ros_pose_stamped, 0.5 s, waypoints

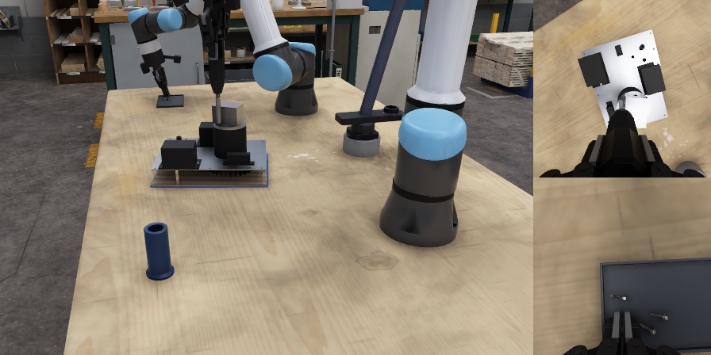R 493 -680 30, -25 4 -97, 15 99 0, 2. L 400 62 311, 0 -1 -100, -50 -86 1, 34. Camera 562 1199 510, -22 -88 -41, -97 24 0
right_pose: {position: {x: 0.4930, y: -0.6800, z: 0.0301}, orientation: {x: -0.072, y: -0.989, z: -0.010, w: 0.128}}
right_gripper: {position: 0.0016}
left_pose: {position: {x: 0.4003, y: 0.0620, z: 0.3111}, orientation: {x: 0.966, y: -0.260, z: 0.004, w: 0.006}}
left_gripper: {position: 0.0338}

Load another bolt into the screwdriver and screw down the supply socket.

right_pose: {position: {x: 0.4930, y: -0.6800, z: 0.0291}, orientation: {x: -0.072, y: -0.989, z: -0.010, w: 0.128}}
right_gripper: {position: 0.0000}
left_pose: {position: {x: 0.4006, y: 0.0619, z: 0.3054}, orientation: {x: 0.966, y: -0.260, z: 0.003, w: 0.006}}
left_gripper: {position: 0.0240}
